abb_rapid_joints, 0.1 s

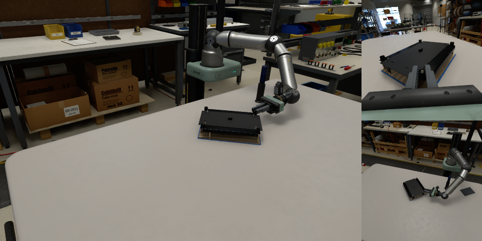R joints -26 85 -51 73 -29 62 -54, 615 -235 67, -17 -97 -15, -98 18 -1, 16. Torso joints 496. Base. Camera 1293 -1176 576, -72 53 -46, 59 81 1
MoveAbsJ [-26.1,84.6,-50.7,72.6,-29.0,61.9,-54.3], vmax, fine, tool0;
g_MoveTo 15.7;
Set_torso [495.8];
Set_base [0.0,0.0,0.0];

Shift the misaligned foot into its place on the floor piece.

g_MoveTo 0.0;
Set_base [0.0,-0.1,0.0];
